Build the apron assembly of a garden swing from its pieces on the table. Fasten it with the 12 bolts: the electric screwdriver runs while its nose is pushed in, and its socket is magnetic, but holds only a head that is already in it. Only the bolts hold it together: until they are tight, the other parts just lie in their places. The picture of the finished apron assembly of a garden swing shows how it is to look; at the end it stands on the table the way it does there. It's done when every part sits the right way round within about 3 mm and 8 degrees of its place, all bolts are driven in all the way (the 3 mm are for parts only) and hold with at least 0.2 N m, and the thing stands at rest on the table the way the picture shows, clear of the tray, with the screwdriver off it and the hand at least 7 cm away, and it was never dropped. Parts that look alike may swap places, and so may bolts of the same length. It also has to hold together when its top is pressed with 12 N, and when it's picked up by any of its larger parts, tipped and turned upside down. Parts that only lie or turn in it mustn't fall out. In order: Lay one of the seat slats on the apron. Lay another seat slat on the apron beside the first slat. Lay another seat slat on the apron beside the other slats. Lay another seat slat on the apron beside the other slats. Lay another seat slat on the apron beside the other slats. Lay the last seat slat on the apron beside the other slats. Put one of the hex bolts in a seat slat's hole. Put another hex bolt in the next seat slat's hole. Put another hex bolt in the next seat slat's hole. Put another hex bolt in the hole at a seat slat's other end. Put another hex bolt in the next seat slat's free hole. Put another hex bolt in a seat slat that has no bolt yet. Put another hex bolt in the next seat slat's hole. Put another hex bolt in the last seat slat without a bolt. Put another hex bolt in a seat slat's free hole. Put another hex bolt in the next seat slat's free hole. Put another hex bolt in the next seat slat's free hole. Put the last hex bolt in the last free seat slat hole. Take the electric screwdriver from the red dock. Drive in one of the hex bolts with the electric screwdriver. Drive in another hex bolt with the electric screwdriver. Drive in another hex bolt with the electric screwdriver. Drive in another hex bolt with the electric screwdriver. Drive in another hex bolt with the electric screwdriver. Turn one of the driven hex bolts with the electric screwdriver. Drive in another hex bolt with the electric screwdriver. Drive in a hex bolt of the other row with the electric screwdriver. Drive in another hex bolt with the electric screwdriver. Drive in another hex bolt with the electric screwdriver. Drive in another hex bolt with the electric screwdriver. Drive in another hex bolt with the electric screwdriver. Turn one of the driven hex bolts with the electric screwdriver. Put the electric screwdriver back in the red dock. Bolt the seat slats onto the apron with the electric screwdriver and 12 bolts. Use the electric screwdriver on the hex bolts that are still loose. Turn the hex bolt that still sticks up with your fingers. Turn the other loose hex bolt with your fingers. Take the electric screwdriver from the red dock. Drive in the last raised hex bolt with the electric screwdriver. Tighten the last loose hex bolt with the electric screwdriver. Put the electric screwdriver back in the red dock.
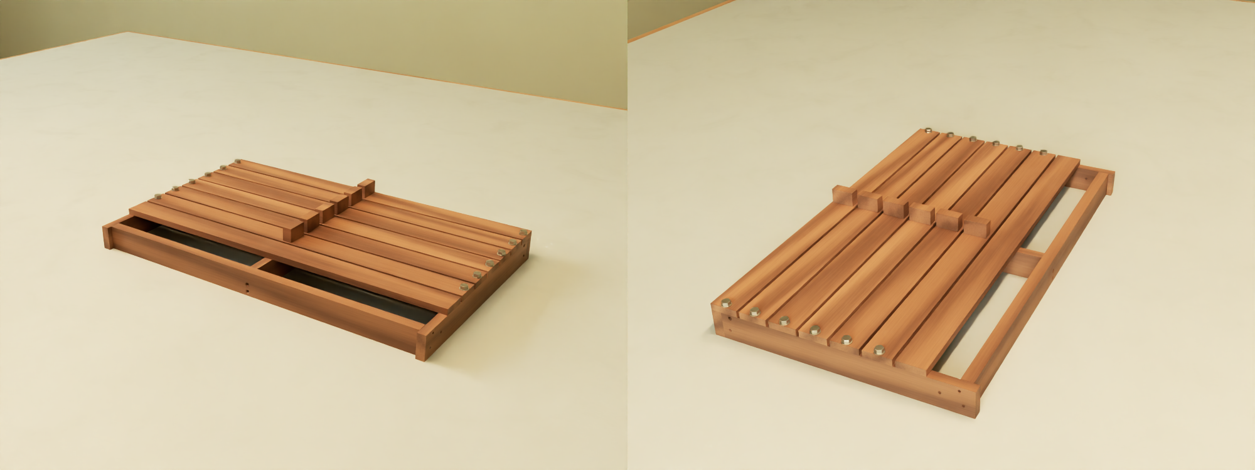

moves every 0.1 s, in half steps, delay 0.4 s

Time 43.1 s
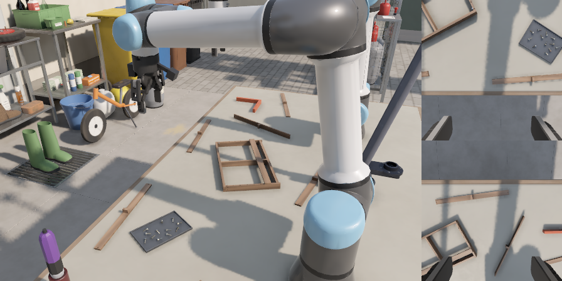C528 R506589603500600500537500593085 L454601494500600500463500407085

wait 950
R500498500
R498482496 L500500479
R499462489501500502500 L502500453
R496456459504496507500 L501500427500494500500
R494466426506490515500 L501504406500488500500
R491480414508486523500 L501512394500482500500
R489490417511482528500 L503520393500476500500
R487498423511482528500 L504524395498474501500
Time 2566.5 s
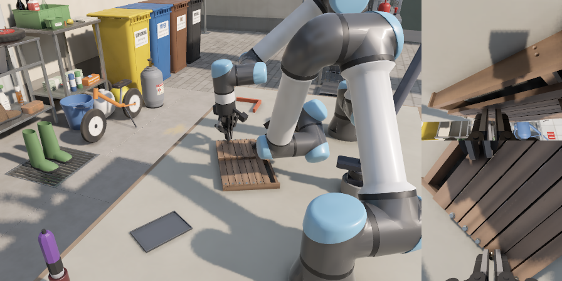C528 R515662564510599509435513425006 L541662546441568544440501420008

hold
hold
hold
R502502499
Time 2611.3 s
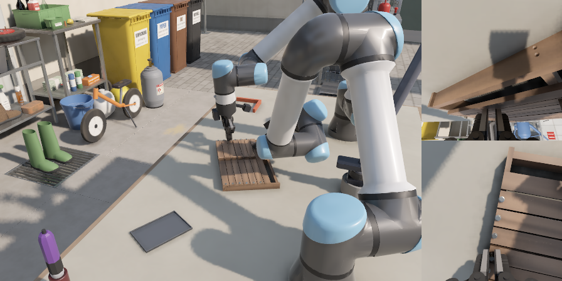C528 R516662564509599509526507404006 L541662546441568544440501420008

hold
hold
hold
hold
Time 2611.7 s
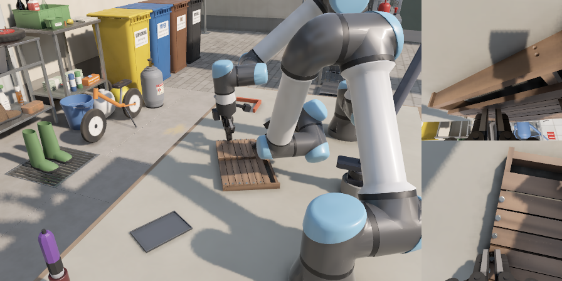C528 R516662564509599509526507404006 L541662546441568544440501420008

hold
hold
hold
hold
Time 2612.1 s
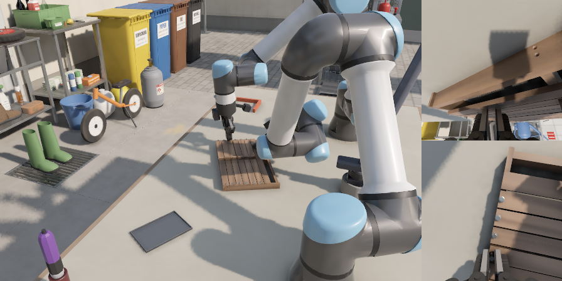C528 R516662564509599509526507404006 L541662546441568544440501420008

hold
hold
hold
hold
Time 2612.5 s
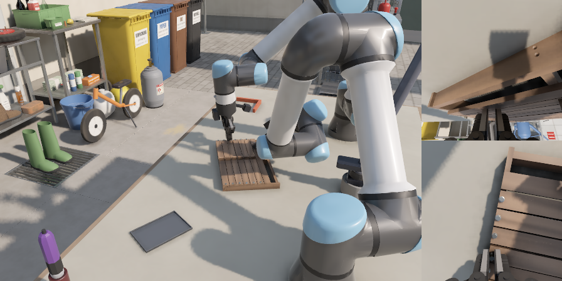C528 R516662564509599509526507404006 L541662546441568544440501420008

hold
hold
hold
hold
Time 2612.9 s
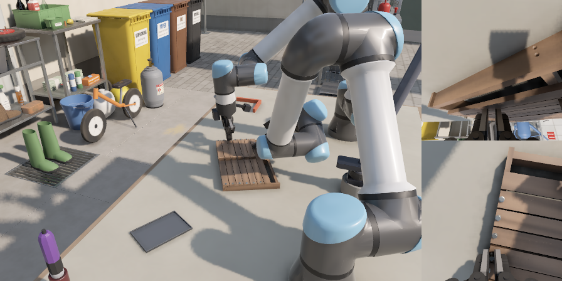C528 R516662564509599509526507404006 L541662546441568544440501420008

hold
hold
hold
hold
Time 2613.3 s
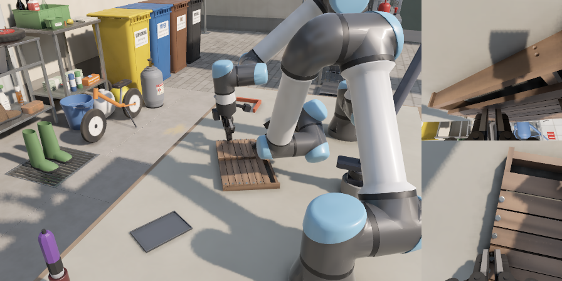C528 R516662564509599509526507404006 L541662546441568544440501420008

hold
hold
hold
hold
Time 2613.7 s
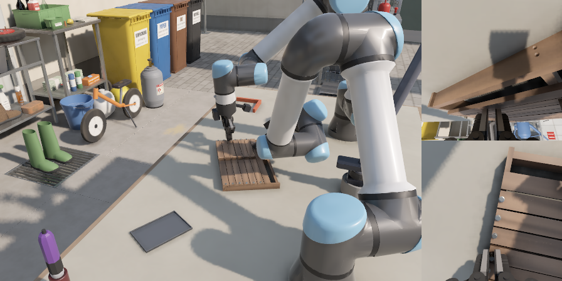C528 R516662564509599509526507404006 L541662546441568544440501420008

hold
hold
hold
hold
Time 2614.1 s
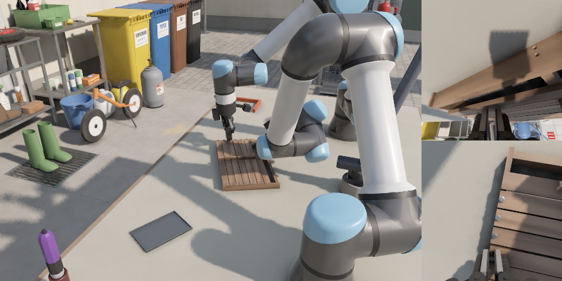C528 R516662564509599509526507404006 L541662546441568544440501420008

hold
hold
hold
hold
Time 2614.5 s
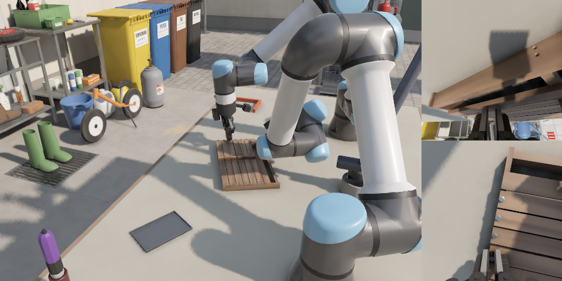C528 R516662564509599509526507404006 L541662546441568544440501420008

hold
hold
R503500501499490498500
R503500501498474496500
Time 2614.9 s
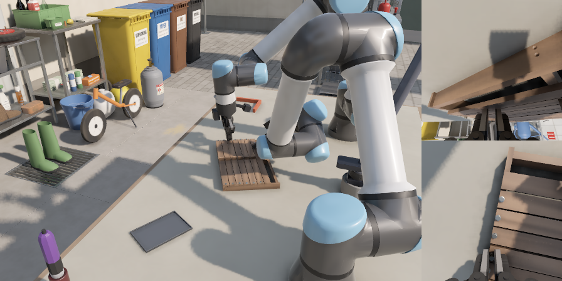C528 R516662564509599509526507404006 L541662546441568544440501420008

R501500502497466495500
R500500500497466495500
R500502500497466495500
R503502501497464495500
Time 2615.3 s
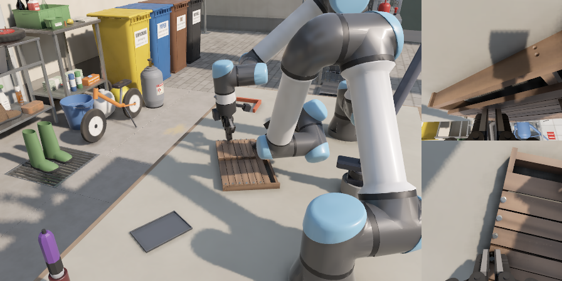C528 R516662564509599509534506406006 L541662546441568544440501420008

R502500499498464496500
R500500500498466496500
R500500500497466495500
R500500500497464495500
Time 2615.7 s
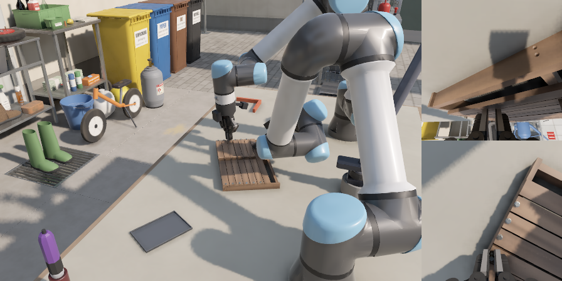C528 R516662564510599509558502418006 L541662546441568544440501420008

R500500500497464495500
R500502500497466495500
R500502500497466495500
R500500500495466496500
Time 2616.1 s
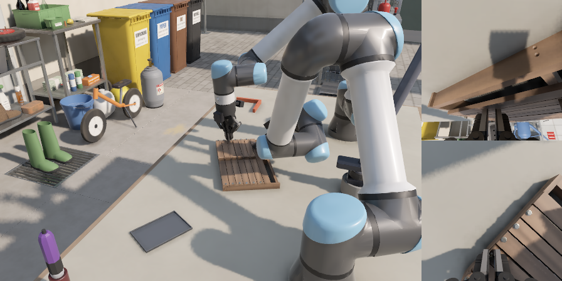C528 R515662564511599510577498437006 L541662546441568544440501420008

R500500500495466496500
R500500500497466495500
R500500500498464496500
R500500500498464496500
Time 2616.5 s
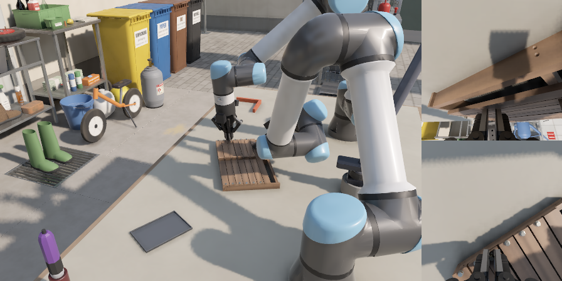C528 R515662564512599510591494459006 L541662546441568544440501420008

R500500500497466495500
R500502500497466495500
R500502500495466496500
R500500500495466496500
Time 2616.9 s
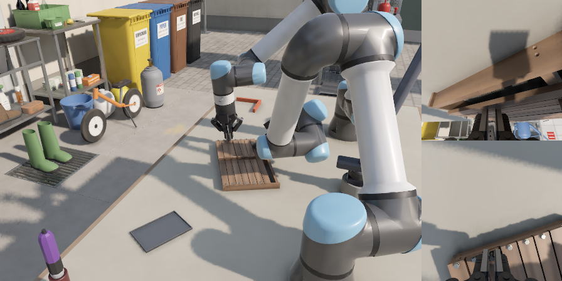C528 R515662564512599511598490485006 L541662546441568544440501420008

R500500500497466495500
R500500500497466495500
R500500500497466495500
R500500500495466496500
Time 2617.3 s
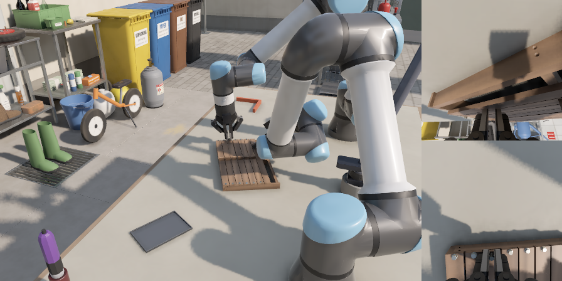C528 R515662564512599511598487511006 L541662546441568544440501420008

R500500500495466496500
R500500500496466493500
R500500500496466493500
R500502500495466496500
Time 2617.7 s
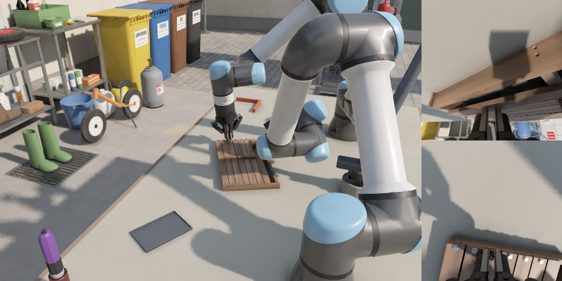C528 R515662564513598512592484537006 L541662546441568544440501420008

R500500500495466496500
R500500500497466495500
R500500500498476496500
hold
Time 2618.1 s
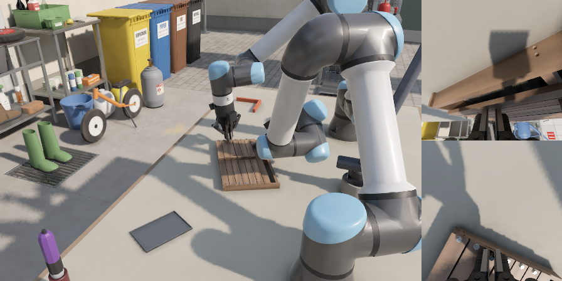C528 R515662564514598512578482560006 L541662546441568544440501420008

hold
R500500500500500500500
hold
hold
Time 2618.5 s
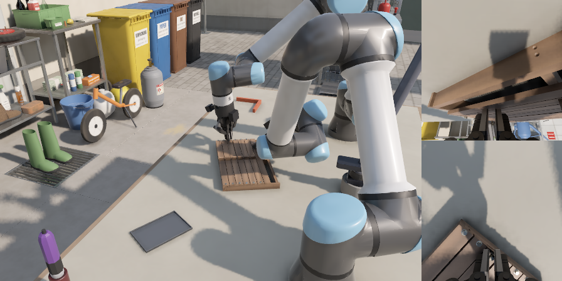C528 R515662564514598513566481573006 L541662546441568544440501420008

hold
hold
hold
hold
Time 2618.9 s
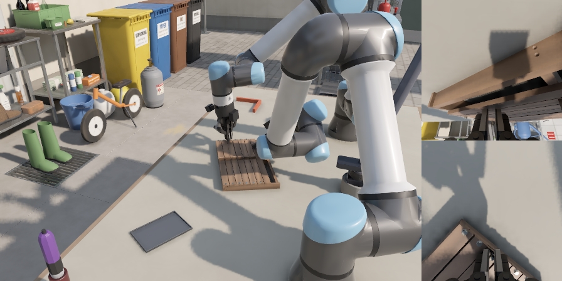C528 R515662564514598513566481573006 L541662546441568544440501420008

hold
hold
hold
R500502500
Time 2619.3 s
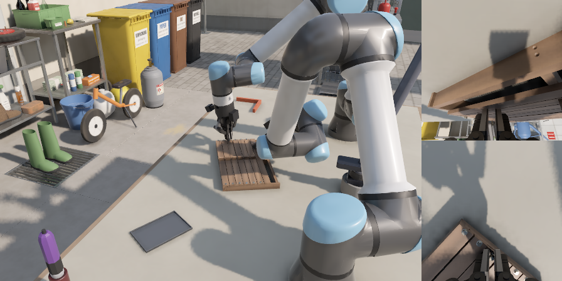C528 R515662564514598513566481573006 L541662546441568544440501420008

R500504500
R500504500
R500504500
hold
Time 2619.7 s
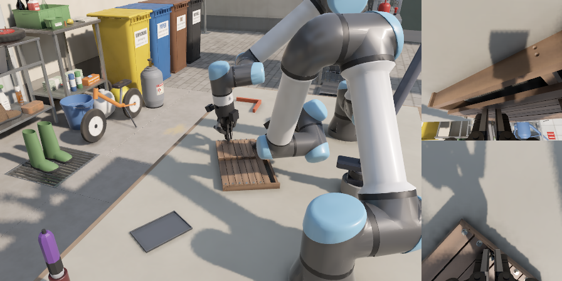C528 R515662564514598513566481573006 L541662546441568544440501420008

hold
hold
hold
hold
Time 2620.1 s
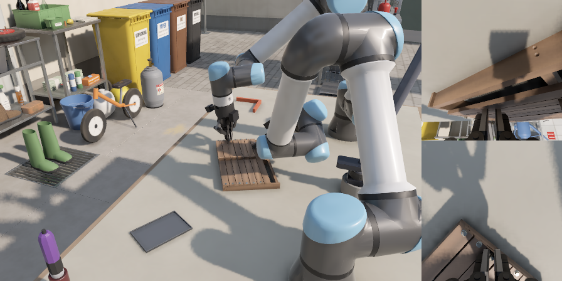C528 R515662564514598513566481573006 L541662546441568544440501420008

hold
hold
hold
hold
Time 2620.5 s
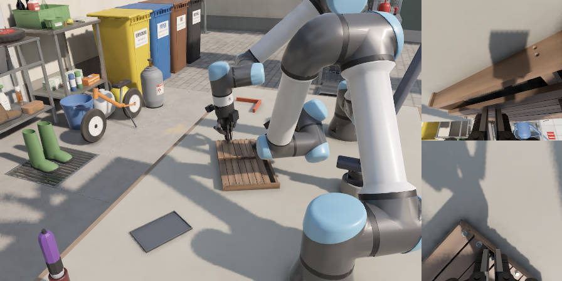C528 R515662564514598513566481573006 L541662546441568544440501420008

hold
hold
hold
hold
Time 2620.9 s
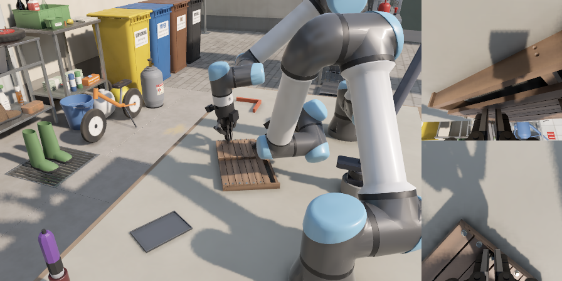C528 R515662564514598513566481573006 L541662546441568544440501420008

hold
hold
hold
hold
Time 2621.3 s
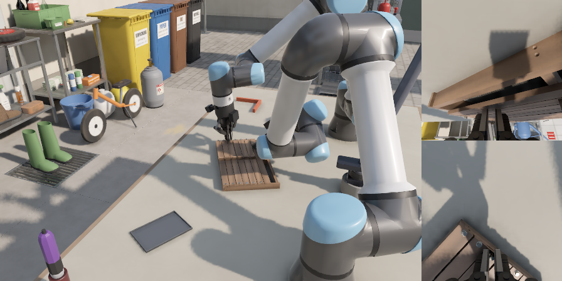C528 R515662564514598513566481573006 L541662546441568544440501420008

hold
hold
hold
hold
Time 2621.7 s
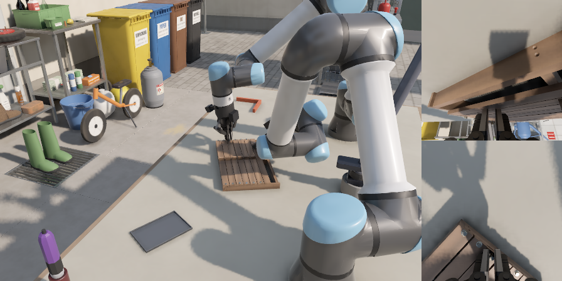C528 R515662564514598513566481573006 L541662546441568544440501420008

hold
L501536497
L498540496
L497542495
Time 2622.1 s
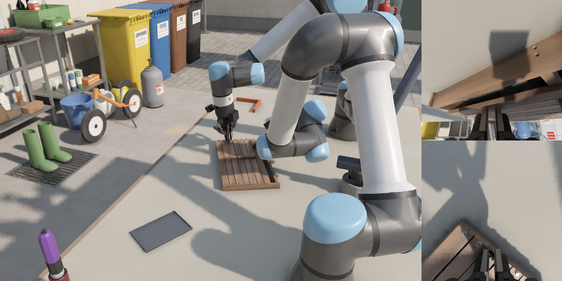C528 R515662564514598513566481573006 L541662546441568544440501420008

L496544493
hold
hold
L496546493
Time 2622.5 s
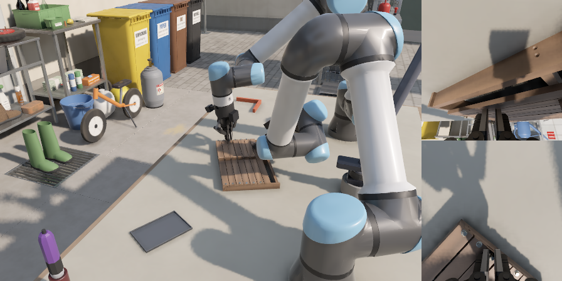C528 R515662564514598513566481573006 L541662546441567545440501420008

hold
hold
hold
hold
